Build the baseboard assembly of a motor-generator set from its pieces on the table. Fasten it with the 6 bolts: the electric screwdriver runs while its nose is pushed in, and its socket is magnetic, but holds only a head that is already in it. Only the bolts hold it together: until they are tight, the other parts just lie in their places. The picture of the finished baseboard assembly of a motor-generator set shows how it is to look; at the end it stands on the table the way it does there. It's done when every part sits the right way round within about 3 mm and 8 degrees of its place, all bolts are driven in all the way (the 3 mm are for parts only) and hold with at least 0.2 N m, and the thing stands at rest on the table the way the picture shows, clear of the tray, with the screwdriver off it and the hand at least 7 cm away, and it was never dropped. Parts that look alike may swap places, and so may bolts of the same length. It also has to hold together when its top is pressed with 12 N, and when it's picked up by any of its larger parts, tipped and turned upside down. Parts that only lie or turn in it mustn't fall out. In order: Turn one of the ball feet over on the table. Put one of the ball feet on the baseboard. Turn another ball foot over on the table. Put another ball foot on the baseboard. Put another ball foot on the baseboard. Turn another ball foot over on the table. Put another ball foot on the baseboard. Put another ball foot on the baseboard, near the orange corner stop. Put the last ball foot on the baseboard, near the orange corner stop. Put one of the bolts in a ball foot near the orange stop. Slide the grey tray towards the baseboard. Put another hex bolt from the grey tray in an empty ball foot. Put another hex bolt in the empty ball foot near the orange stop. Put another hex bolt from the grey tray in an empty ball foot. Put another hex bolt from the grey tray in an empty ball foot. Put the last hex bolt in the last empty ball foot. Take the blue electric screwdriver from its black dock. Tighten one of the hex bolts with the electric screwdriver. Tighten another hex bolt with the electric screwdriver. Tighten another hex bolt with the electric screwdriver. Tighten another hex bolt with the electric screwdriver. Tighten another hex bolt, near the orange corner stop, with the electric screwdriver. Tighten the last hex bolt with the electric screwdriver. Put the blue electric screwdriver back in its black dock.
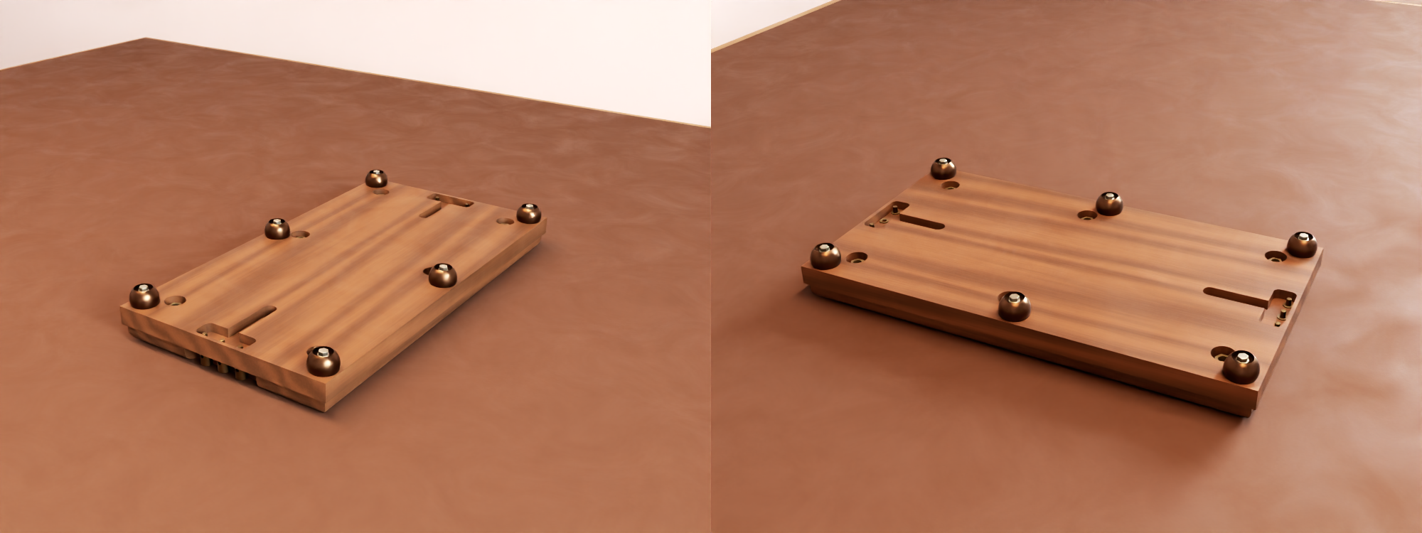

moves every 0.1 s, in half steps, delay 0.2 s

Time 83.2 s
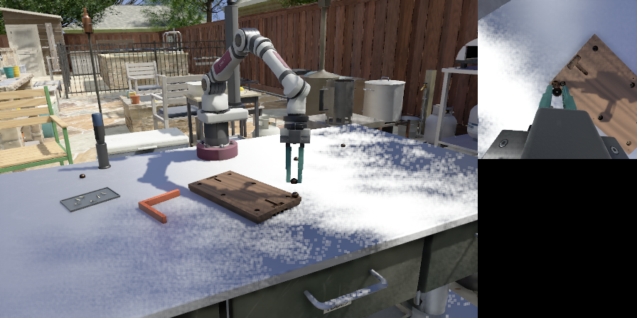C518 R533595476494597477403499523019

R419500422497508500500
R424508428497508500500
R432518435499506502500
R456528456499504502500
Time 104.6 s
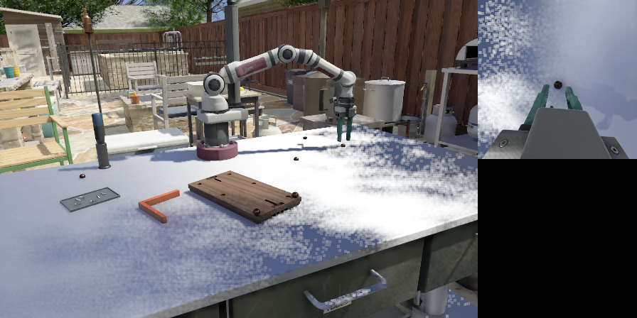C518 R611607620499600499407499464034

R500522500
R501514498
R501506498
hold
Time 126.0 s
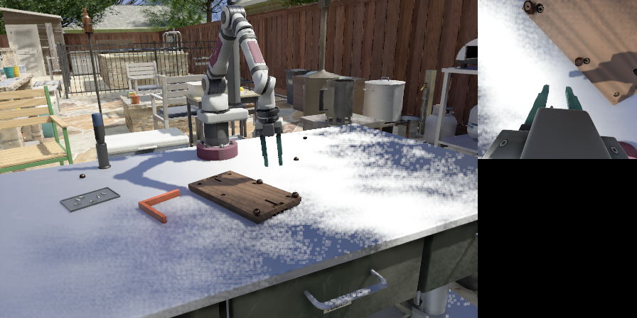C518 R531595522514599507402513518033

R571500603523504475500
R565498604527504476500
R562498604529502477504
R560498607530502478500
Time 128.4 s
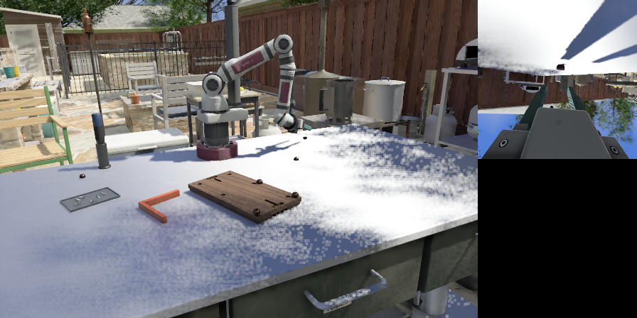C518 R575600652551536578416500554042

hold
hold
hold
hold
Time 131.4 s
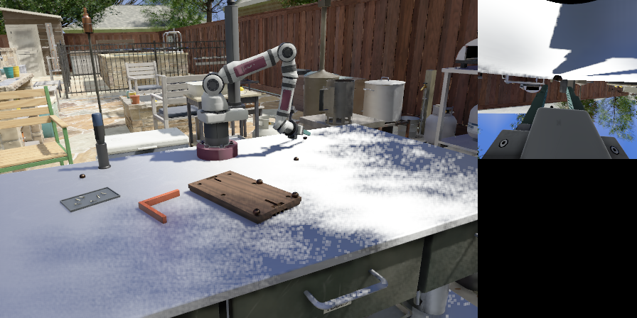C518 R576605653551536578416499554038

R503514505
R503506503
hold
R500500500500500500496
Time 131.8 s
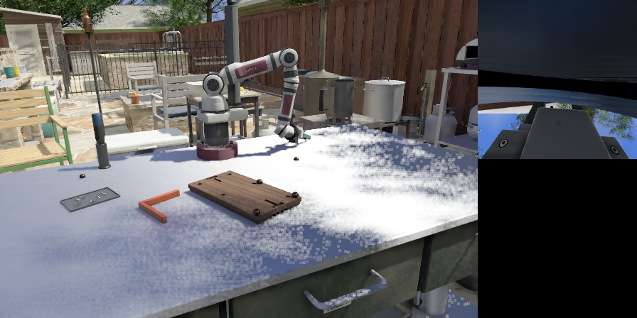C518 R577610654551536579416499554034

hold
R500500500500500500496
hold
R498500499500500500496
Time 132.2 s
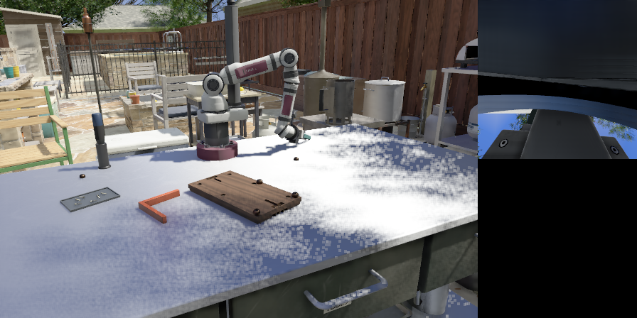C518 R577610654551536579416499554030

hold
R500500500500500500496
hold
R500500500500500500496
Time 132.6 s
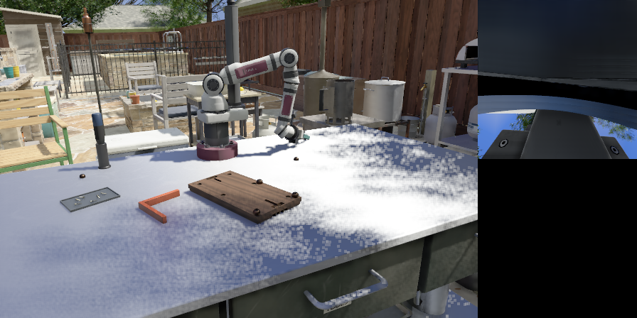C518 R577610654551536579416499554022

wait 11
R502498501496500502500
R500494503493500505500
R500488503487500510500
R499484502480500512500
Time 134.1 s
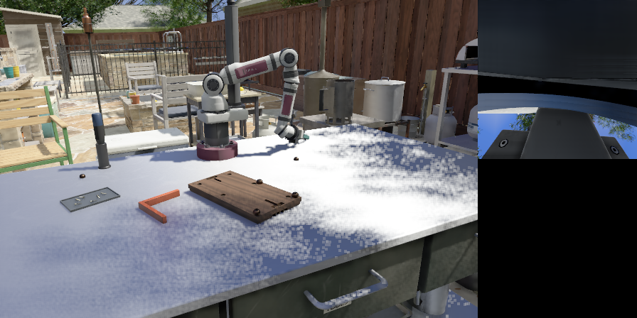C518 R577610654550536578416500554019

R500482500479500514500
R500486500484500510500
R500492500496506515500
R500496500510514523500
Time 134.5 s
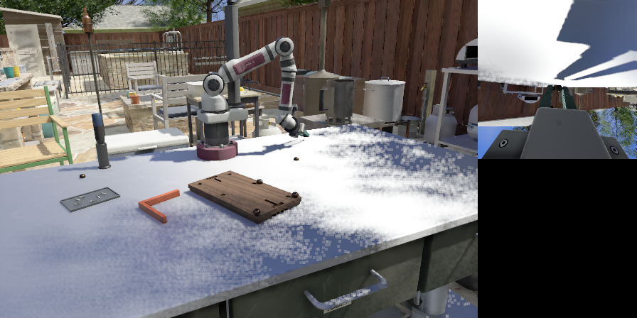C518 R577607655547549573416499554019

R500498500522526536500
R501500498531536548500
R500500500539546560500
R500500500546552568500
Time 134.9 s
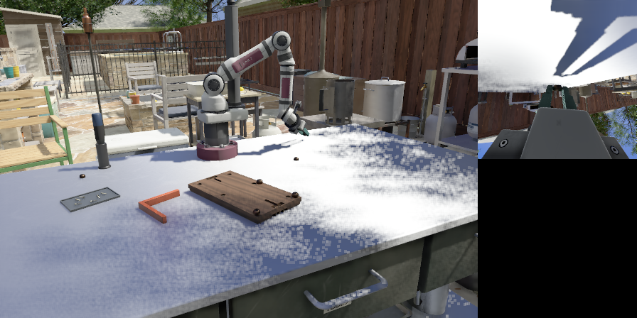C518 R577606654545554571426478564019

R500500500549556576500
R500500500551558577500
R500500500551558577500
R500500500551558577500
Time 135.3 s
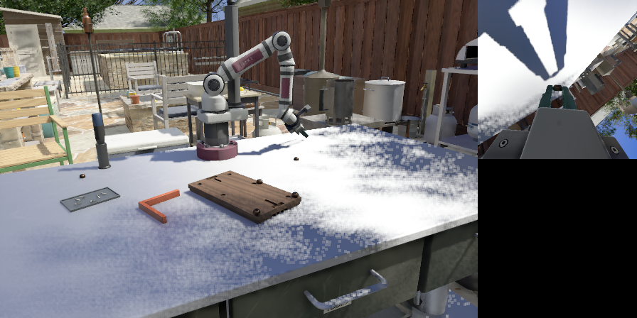C518 R576606654545553572475430567019

R500500500551558580500
R500500500551560580500
R502500501550558579500
R502500501551558577500
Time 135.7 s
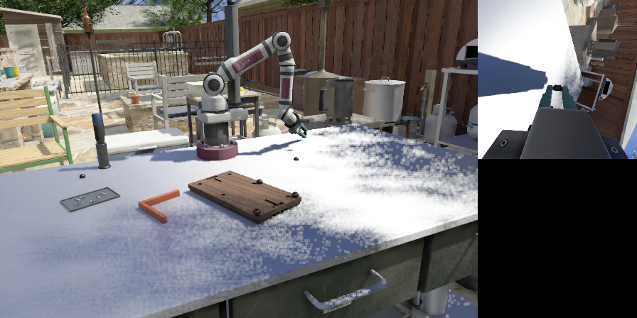C518 R576606655546552572534415540019

R500498500551558577500
R498498499549556576500
R500500500544550569500
R500500500537542559500
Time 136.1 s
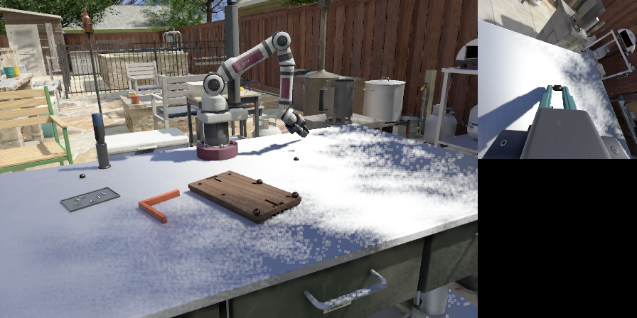C518 R576606655547552571584450481019

R500500500530534545500
R500500500522526533500
R500506500514516521500
R500514500
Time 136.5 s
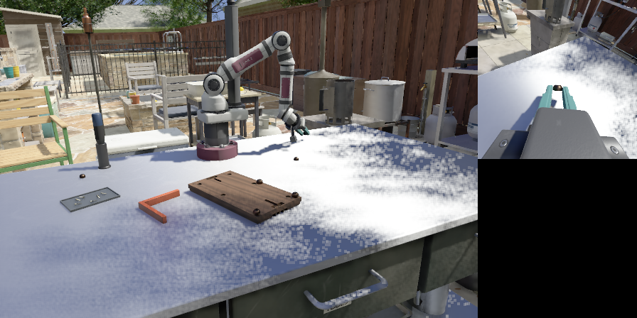C518 R576605655547552571586492449019

R500518500
R502520501
R502514501
R500508500500500500515
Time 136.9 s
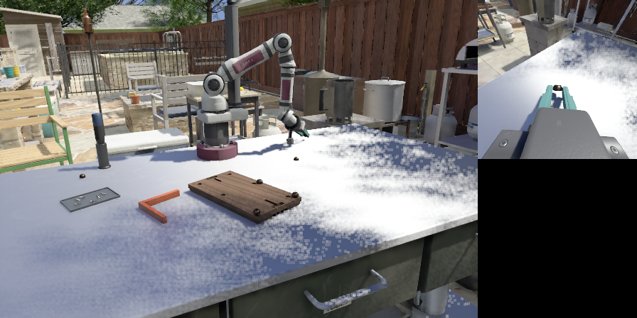C518 R576608656547552571583500445019

R500502500500500500512
hold
hold
hold
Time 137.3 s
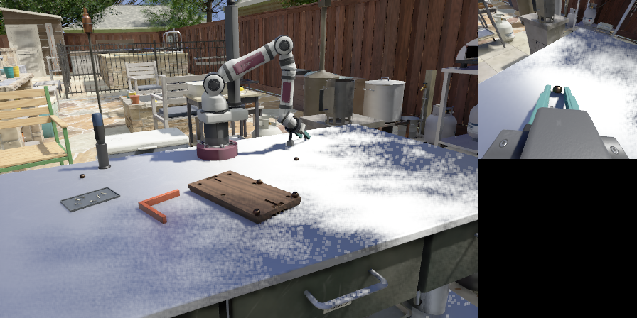C518 R576610656547552571583500445031

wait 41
R500498500
R500486500
R498472499498498496500
R500466500491484485500
R500466500481470472500
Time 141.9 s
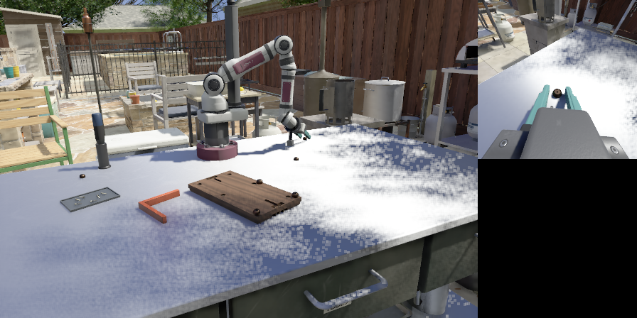C518 R576608656547552571583500445031

R500474500476462463500
R500484500476460460504
R500492500477458458500
R500494500477458458500
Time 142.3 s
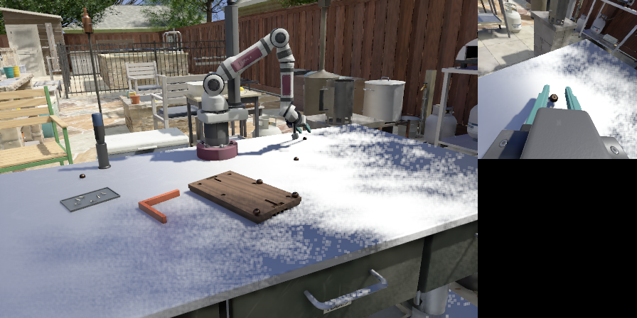C518 R576602656543553574590476465031

R500496500477458458500
R500496500476458457500
R497496500477458458500
R499498502477458458500
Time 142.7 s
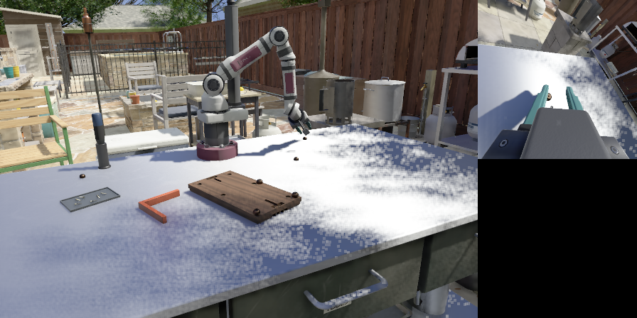C518 R576601655537553576586449494035

R500500500478456457503
R498500499480456458500
R498500499480458458496
R500498500480458458497
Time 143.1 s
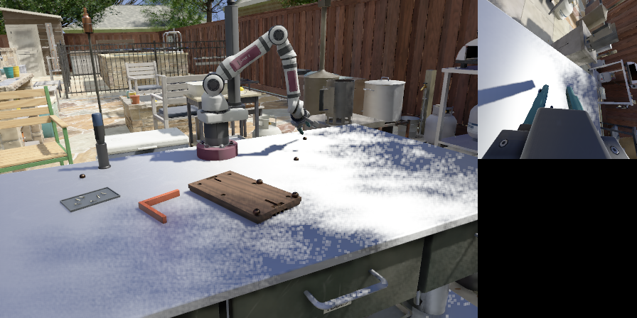C518 R575601655530556578563428528038

R500498500481456456500
R498498499483456458500
R500498500483456458500
R500500500481456459500
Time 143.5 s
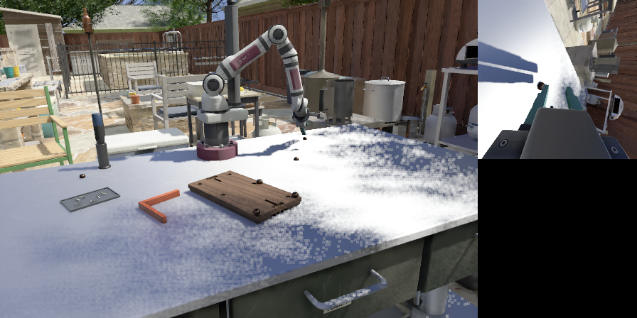C518 R575601655522559578521419555035

R500500500481456459500
R498498499483454458500
R498498499483454458504
R500498500484454459500
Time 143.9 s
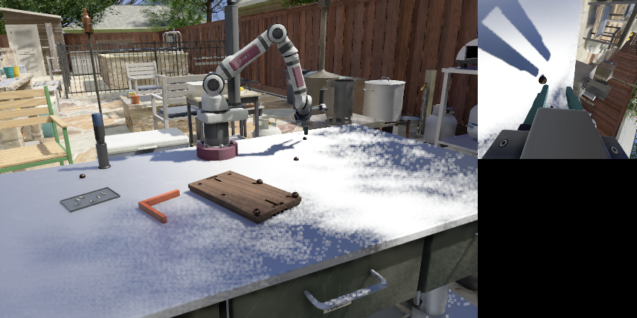C518 R576601654517563576484426565035

R500500500486454460500
R500500500486452460500
R500500500486452460500
R498500499486452460500
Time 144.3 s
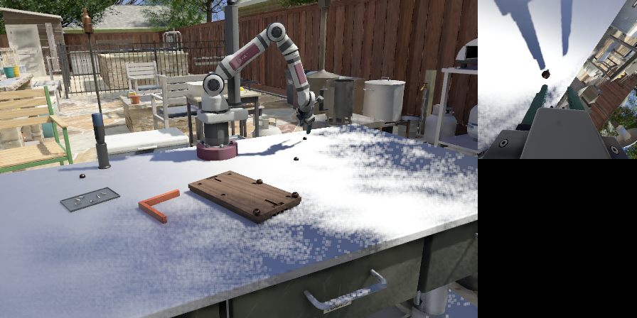C518 R576600654511567573443444560039

R500500500486452460500
R499502502486452460500
R499506502486452463503
R498508499488454464500
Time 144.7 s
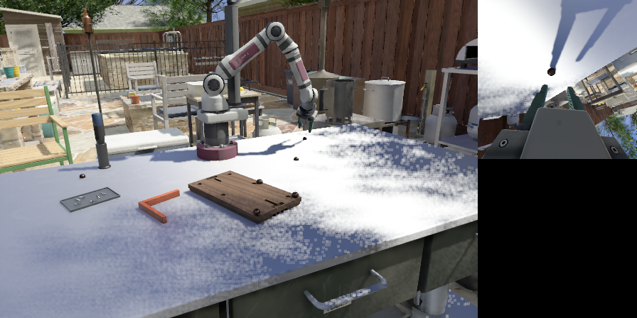C518 R576600654506573568410474536039

R501512498490466474500
R500516500495478483496
R499514502498490493500
hold
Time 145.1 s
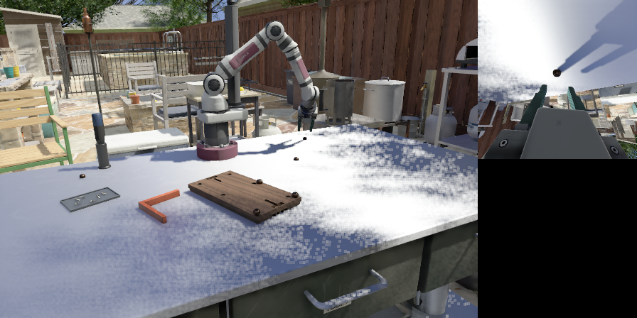C518 R576602654504577564401497510042

R500500500
hold
hold
hold
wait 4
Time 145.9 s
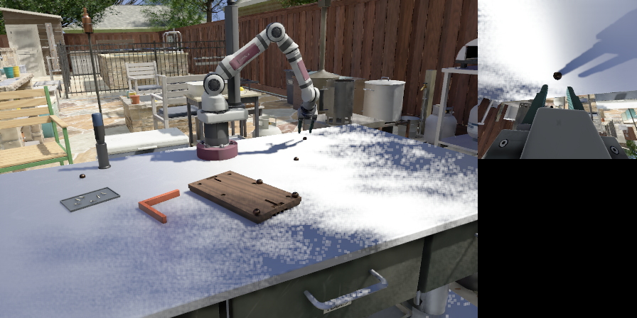C518 R576603655504577563400499507038

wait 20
R500504500500500500496
R502514501
R502522501
R503526503500500500496
R503526500
R500522500
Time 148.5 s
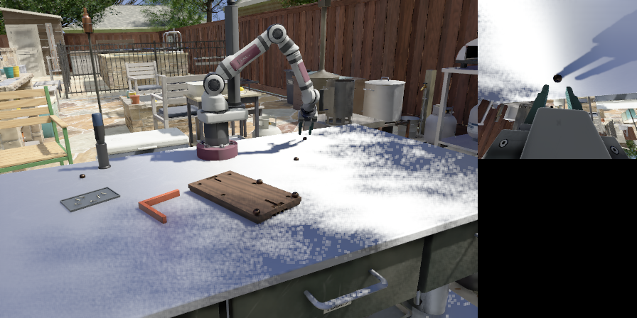C518 R576607655504577564400499507032

R500514500
hold
hold
hold
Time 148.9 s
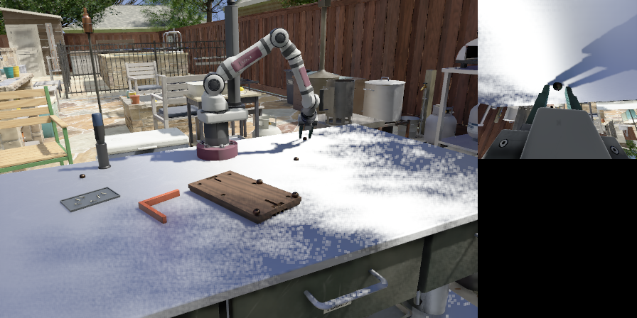C518 R576610655504577564400499507032

R500500500500500500496
hold
hold
R500500500500500500496
hold
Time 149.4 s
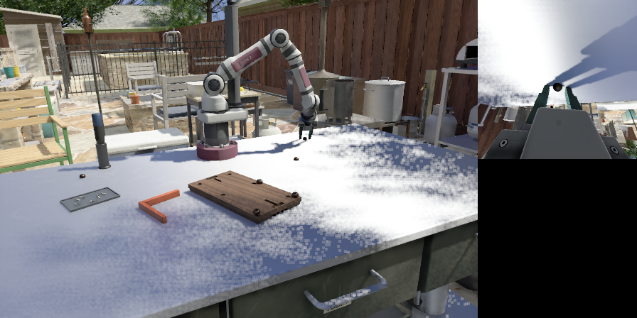C518 R576611655504577564400499507028

R500500500500500500496
hold
R500500500500500500496
hold
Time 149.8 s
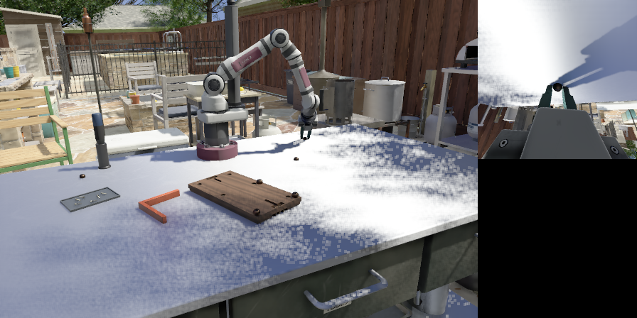C518 R576611655504577564400499507020

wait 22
R500496500
R500482500
R501464496
R502438488498498499500
R504424473498496496500
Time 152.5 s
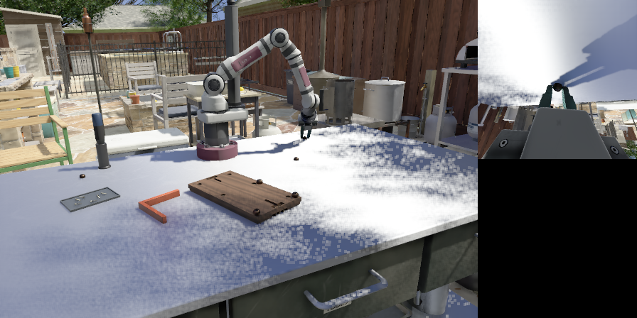C518 R576608655504577563400499507019

R511440439493492492500
R514468406490488490500
R514490388487486487500
R508498383484484485500
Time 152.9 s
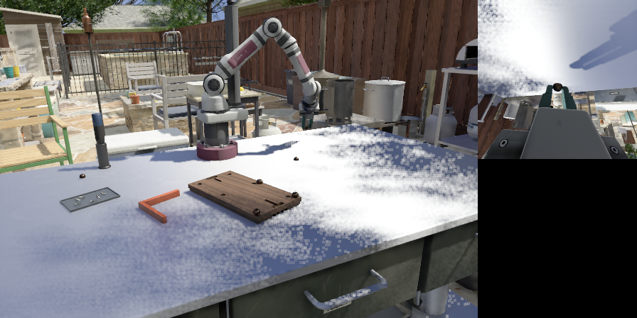C518 R577596649505578562400503505019

R503502382484484485500
R496502381483482486500
R489504380480482489500
R480504381479480491500
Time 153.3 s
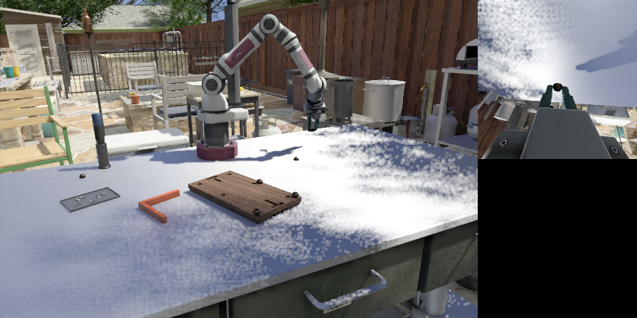C518 R579595622508583555401514492019

R473504383481478492500
R468502384481476495500
R461502386480476496500
R454502388478474498500
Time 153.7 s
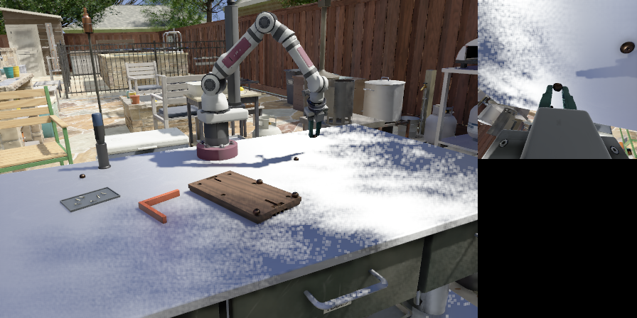C518 R575595599507589546405520476019

R447502390479472501500
R440502393479470504500
R432502399482470506500
R426502404482468509500
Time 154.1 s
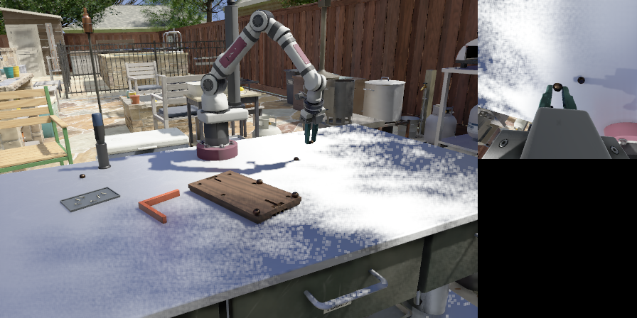C518 R565595576501594534411517457019

R418500408483466512500
R411500413486464514500
R406500419489464517500
R403500426489462520500
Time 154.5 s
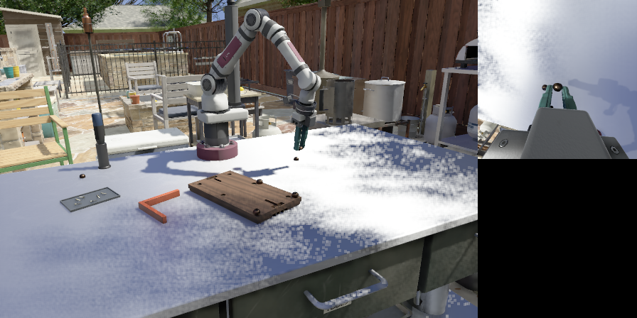C518 R549595557490597523423507437019

R395500433492460522500
R391502440497458526500
R385502451502456530500
R382500458505454532500
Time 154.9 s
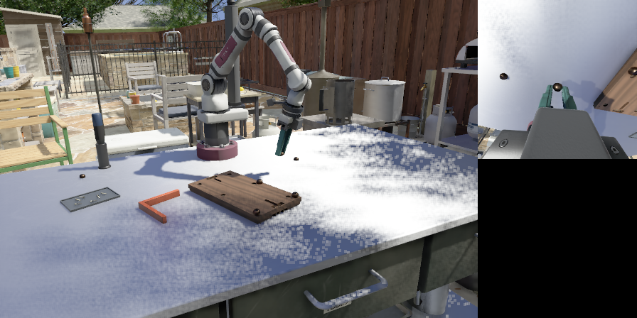C518 R529595543474595514442496419019

R379500469511452534500
R382500477515454535500
R392506487516456534500
R411514495517464529500
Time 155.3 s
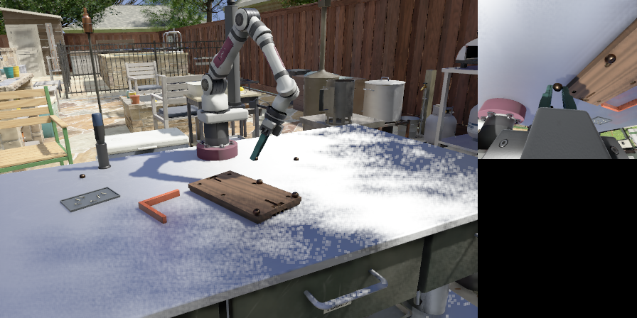C518 R505595536451587507472492404019

R447524498512476520500
R477526500
R493518499
R498508499
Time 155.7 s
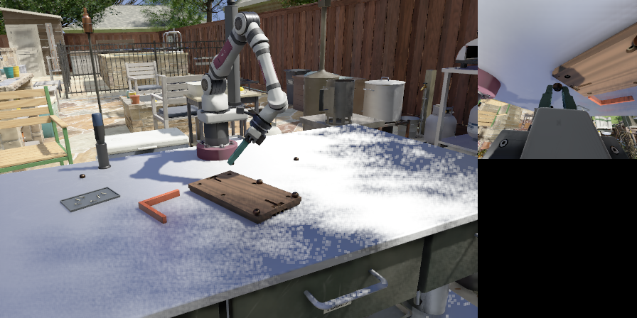C518 R490599534437577503493499400019

hold
hold
hold
hold
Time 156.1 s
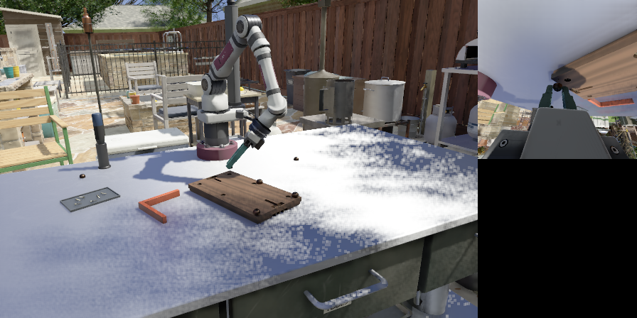C518 R489600534436577503494499400019

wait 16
R500502500
R500510500
R500516500
R500516500
R501510498
R501506498
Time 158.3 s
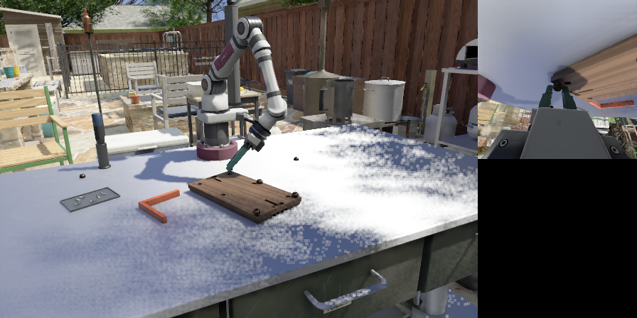C518 R489603534436577503494499400019

R500504500
hold
R500502500500500500514
R500502500500500500510
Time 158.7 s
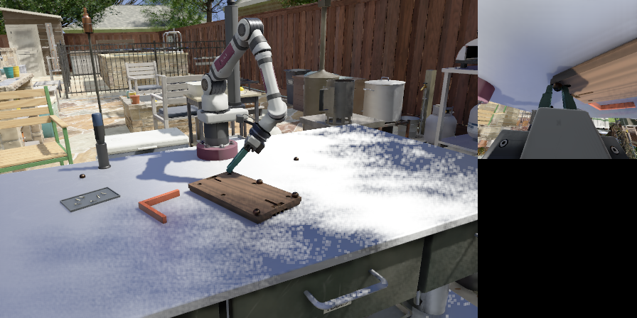C518 R489604534436577503494499400019

hold
hold
hold
hold
hold
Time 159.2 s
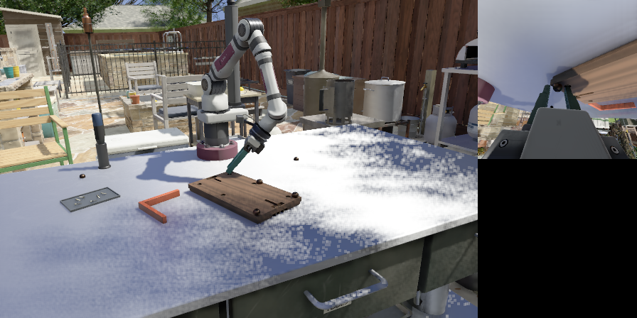C518 R489604534436577503494499400029

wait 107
R500492500
R500480500
R513466500497504497500
R537456505491512495500
R565462512483522489505
R589480520477532484500
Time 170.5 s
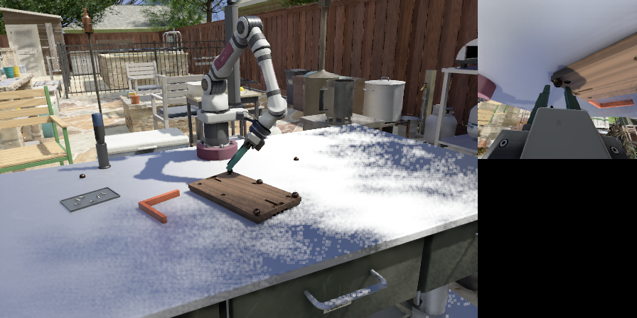C518 R490600534437578503493498400029

R604494530475538480503
R609500537475540477500
R606500547477540474500
R601500556480540471500
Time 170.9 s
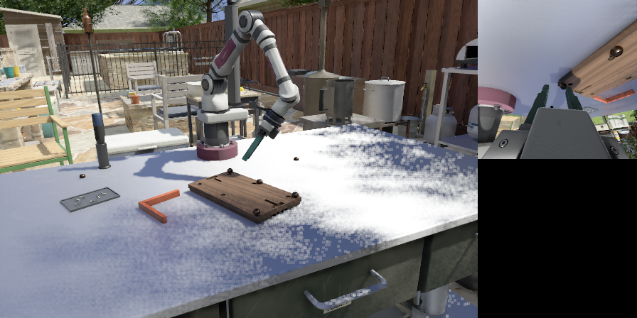C518 R507595538445584502473485405034

R598500564483540471503
R594502571484540469500
R589502577487540469500
R583500585491538467500
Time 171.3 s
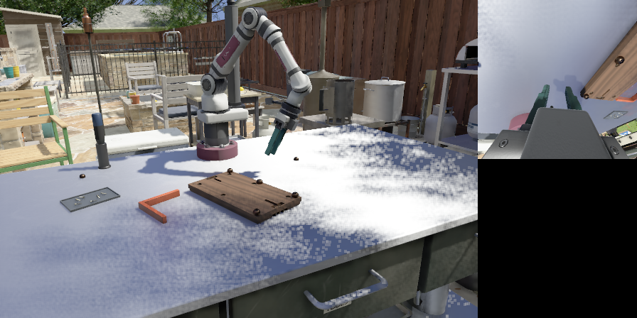C518 R531595550464593500442478422035

R576500590492538465500
R568502594495538465500
R555512588497532469503
R539532570500524477500
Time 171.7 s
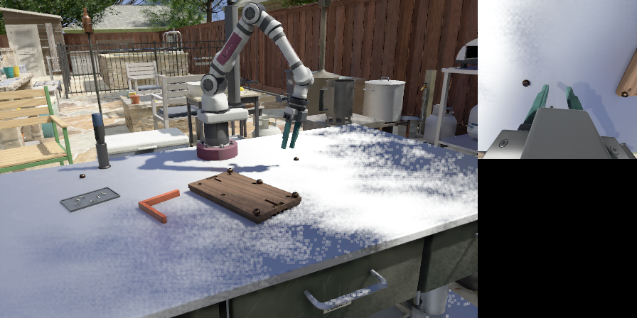C518 R547595567485599498420487442035

R523546544503516484500
R512546520
R504532508
R500516503
